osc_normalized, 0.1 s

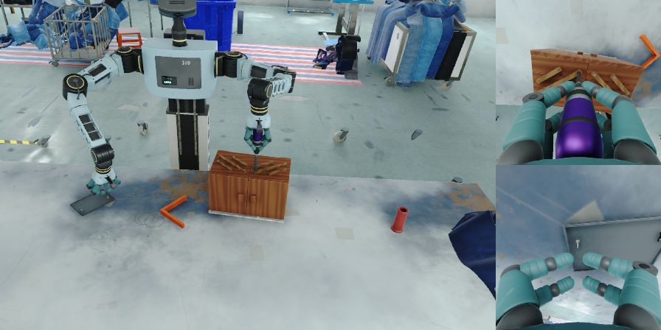R 464 -278 786, -18 -18 -97, 69 -72 0, 10, tips 19 -13 110, 19 13 110, -19 13 109, -19 -13 109. L 524 346 1082, -1 1 -100, 0 -100 -1, 8, tips 19 12 130, 19 -12 130, -19 -5 128, -19 5 128. Base. Camera 1777 289 1832, -83 2 -56, -1 100 5

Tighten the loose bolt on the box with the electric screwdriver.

[0.000, 0.000, 0.000, 0.000, 0.000, 0.000, 0.82, 0.000, 0.000, 0.000, 0.000, 0.000, 0.000, 0.000, 0.000, 0.000, 0.000, 0.000, 0.000, 0.000, -0.004, -0.001, 0.000, 0.000, 0.000, 1.00, 0.000, 0.000, 0.000, 0.000, 0.000, 0.000, 0.000, 0.000, 0.000, 0.000, 0.000, 0.000, 0.000, 0.000, 0.000]
